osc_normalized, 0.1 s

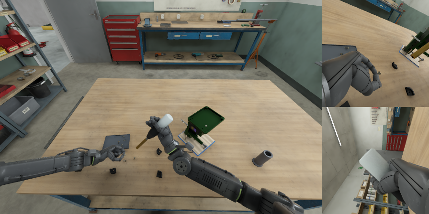R 454 39 293, 13 75 65, 99 -3 -17, 0, tips 14 44 98, 17 47 105, 4 36 100, -11 43 104, -24 55 92. L 407 177 78, -19 -86 -47, -96 7 27, 0, tips 15 -34 90, 16 -46 90, 6 -38 54, -9 -36 48, -19 -35 44. Base. Camera 135 1 672, 72 0 -69, 0 -100 0

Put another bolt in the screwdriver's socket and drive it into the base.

[-0.010, 0.027, -0.054, 0.050, -0.035, 0.033, 1.00, 0.000, 0.000, 0.000, 0.000, 0.000, 0.000, 0.000, 0.000, 0.000, 0.003, -0.012, -0.007, 0.000, 0.000, 0.000, 0.003, -0.004, 0.004, 0.000, 0.000, 0.000, 1.00, 0.000, 0.000, 0.000, 0.000, 0.000, 0.000, 0.000, 0.000, 0.000, 0.000, 0.000, 0.000, 0.000, 0.000, 0.000, 0.000, 0.000, 0.000]
